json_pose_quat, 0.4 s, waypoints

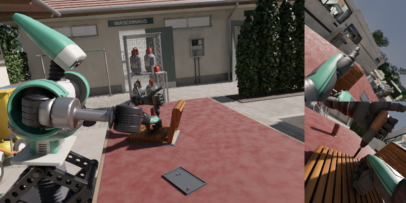R 491 207 35, 16 28 -95, 70 64 31, 0, tips 18 37 105, 18 58 108, 6 43 74, -10 40 66, -22 39 59. L 528 220 222, 6 -100 3, -99 -7 -9, 0, tips 68 -94 79, 22 -52 80, 5 -52 80, -12 -52 82, -30 -55 81. Base. Camera 361 -936 481, 11 97 -22, 99 -14 -9
{"right": {"position": [0.491, 0.207, 0.035], "rotation": [0.019, 0.391, 0.906, 0.162], "gripper": 0.000, "thumb": [0.018, 0.037, 0.105], "index": [0.018, 0.058, 0.108], "middle": [0.006, 0.043, 0.074], "ring": [-0.010, 0.040, 0.066], "little": [-0.022, 0.039, 0.059]}, "left": {"position": [0.528, 0.220, 0.222], "rotation": [0.466, 0.486, -0.499, 0.545], "gripper": 0.000, "thumb": [0.068, -0.094, 0.079], "index": [0.022, -0.052, 0.080], "middle": [0.005, -0.052, 0.080], "ring": [-0.012, -0.052, 0.082], "little": [-0.030, -0.055, 0.081]}, "base": [0.000, 0.000, 0.000]}

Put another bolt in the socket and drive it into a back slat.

{"right": {"position": [0.492, 0.208, 0.031], "rotation": [0.022, 0.391, 0.905, 0.165], "thumb": [0.017, 0.036, 0.107], "ring": [-0.010, 0.040, 0.065], "little": [-0.021, 0.039, 0.059]}, "left": {"position": [0.528, 0.220, 0.221], "rotation": [0.470, 0.490, -0.493, 0.543], "thumb": [0.061, -0.098, 0.079], "index": [0.022, -0.052, 0.079], "ring": [-0.012, -0.050, 0.081], "little": [-0.030, -0.053, 0.079]}}
